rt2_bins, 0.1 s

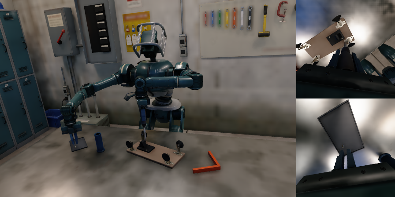R 589 -346 46, 1 2 -100, -56 83 1, 10. L 460 66 181, 2 -2 -100, -86 -51 0, 35. Base. Camera 1493 541 677, -87 -36 -32, -35 93 -10

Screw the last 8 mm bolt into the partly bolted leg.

0 129 127 125 128 129 125 232 128 128 128 128 128 128 255 128 128 128
